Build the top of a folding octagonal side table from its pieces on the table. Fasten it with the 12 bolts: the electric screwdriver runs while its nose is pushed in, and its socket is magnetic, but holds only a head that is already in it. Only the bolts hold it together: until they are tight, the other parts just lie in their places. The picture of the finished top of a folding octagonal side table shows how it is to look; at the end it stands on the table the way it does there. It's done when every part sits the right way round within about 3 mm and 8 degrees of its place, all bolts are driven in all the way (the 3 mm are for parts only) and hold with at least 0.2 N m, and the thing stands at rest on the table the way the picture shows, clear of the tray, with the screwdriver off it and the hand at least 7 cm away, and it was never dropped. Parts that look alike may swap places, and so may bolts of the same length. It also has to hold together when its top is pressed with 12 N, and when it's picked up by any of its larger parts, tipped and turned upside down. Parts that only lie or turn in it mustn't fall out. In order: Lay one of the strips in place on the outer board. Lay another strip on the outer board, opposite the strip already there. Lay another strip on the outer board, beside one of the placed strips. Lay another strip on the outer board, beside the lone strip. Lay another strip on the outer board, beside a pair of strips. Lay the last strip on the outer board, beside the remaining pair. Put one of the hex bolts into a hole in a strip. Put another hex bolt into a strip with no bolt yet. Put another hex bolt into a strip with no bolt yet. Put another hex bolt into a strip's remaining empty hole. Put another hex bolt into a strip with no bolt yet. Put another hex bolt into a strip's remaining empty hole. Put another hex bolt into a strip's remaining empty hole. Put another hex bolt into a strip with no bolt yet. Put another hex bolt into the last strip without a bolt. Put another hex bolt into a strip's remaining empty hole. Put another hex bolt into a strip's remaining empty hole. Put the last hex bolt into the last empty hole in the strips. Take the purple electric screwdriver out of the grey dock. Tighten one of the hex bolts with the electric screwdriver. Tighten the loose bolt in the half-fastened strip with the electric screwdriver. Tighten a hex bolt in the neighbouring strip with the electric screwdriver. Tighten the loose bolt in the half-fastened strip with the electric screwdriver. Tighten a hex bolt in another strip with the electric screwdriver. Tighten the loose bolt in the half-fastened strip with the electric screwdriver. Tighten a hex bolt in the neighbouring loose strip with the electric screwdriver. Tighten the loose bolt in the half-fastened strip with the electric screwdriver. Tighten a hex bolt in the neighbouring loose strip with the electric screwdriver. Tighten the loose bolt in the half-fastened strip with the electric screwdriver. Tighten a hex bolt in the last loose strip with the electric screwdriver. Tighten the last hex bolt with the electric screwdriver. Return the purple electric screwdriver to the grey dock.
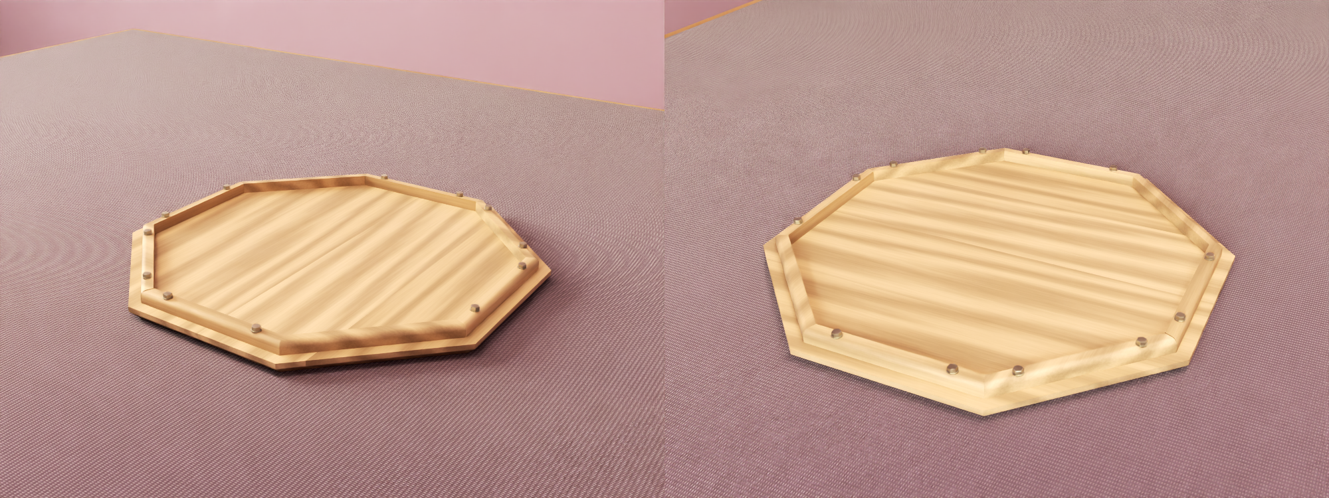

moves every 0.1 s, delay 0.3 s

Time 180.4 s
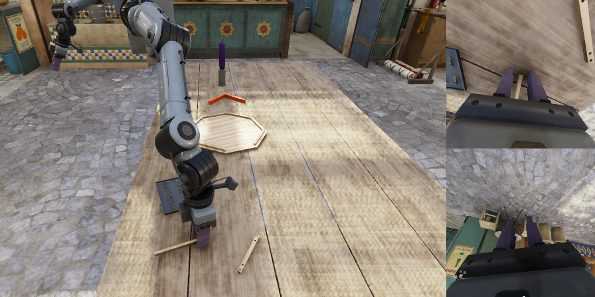C532 R284615626450587494547521414026e334534700 L489644376499600500533500406032e467540446

hold
hold
hold
hold
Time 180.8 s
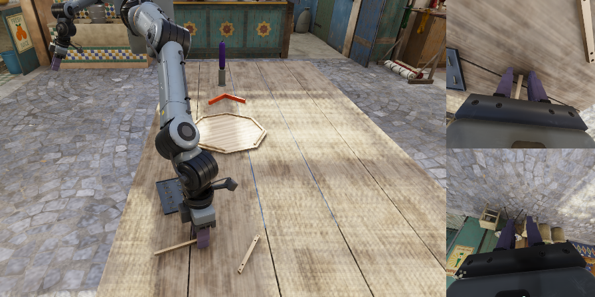C532 R284615626450587494547521414026e334534700 L489644376499600499533500406032e467541446

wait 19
L500499500
L500495500
L501489500
L501482500e504486502
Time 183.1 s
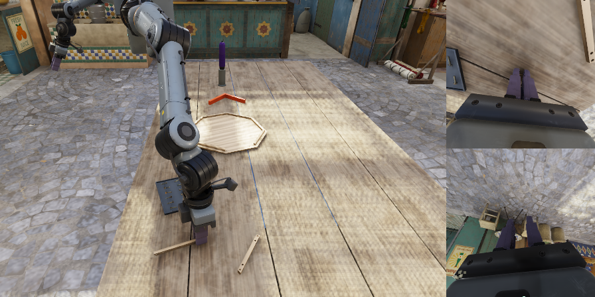C532 R284615626450587494547521414026e334534700 L489644376499600499533500406008e467541446

L501478500
L500481500
L499488500500500500500
L499493500
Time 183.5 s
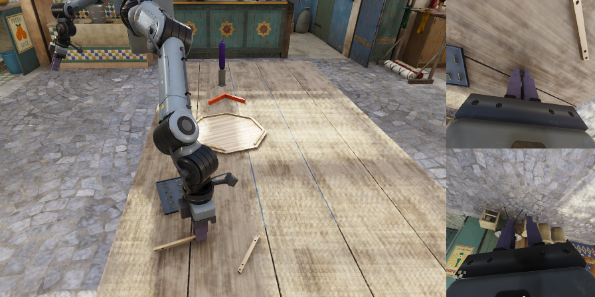C532 R284615626450587494547521414026e334533700 L489639376499600499533499406008e468537446

hold
hold
hold
hold
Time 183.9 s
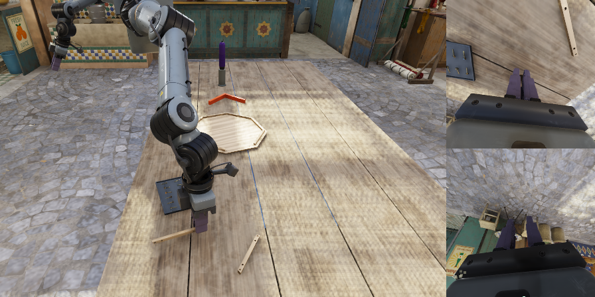C532 R284615626450587494547521414026e334533700 L489633376499600499533499406008e469534447

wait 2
B498500503
B491501514
B480503531
B470504547
B466504554
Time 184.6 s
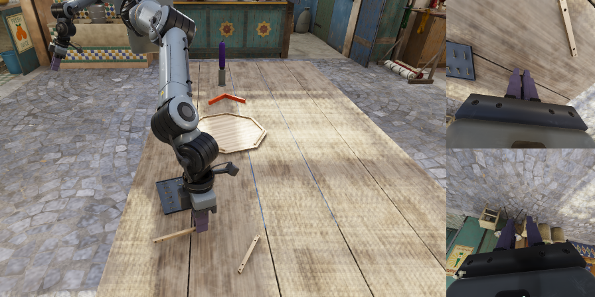C532 R283615625450587493548521415026e333533700 L491633376499600499534499406008e470534447

B467503551
L497501501 B475502539
B487501521
B494502511
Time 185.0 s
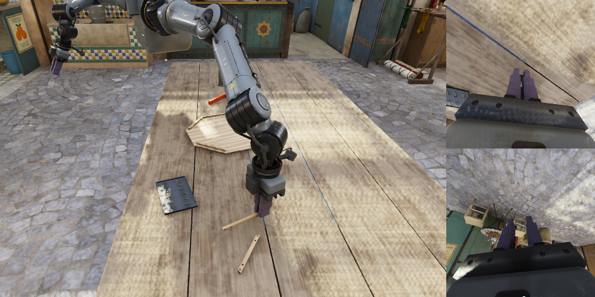C532 R293616607452587486560521422026e331533690 L535632391500600499547499412008e499534457

B489504519
B478507537
B469510550
B466511554
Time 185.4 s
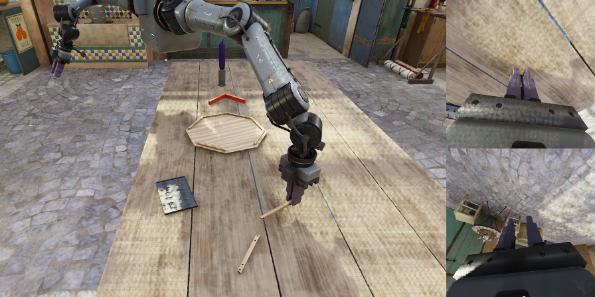C532 R297615599453586483565521427026e330533683 L552633401499600499553500415008e517534465

B470510548
B479507534
B490503516
B494503512
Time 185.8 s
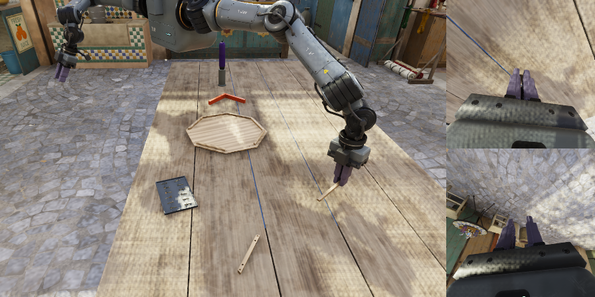C532 R312616581456587476575521437026e331533670 L595632423500600499565499424008e545534480

B487508525
B477513542
B471516552
B470517553
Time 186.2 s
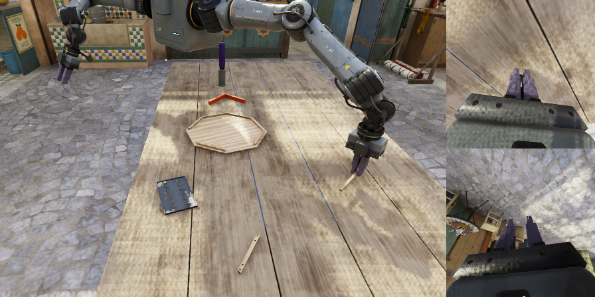C532 R317615574457586473579521442026e332533663 L608633434500600499570500429008e560534489

B475515544
B484509528
B493504513
B493506514
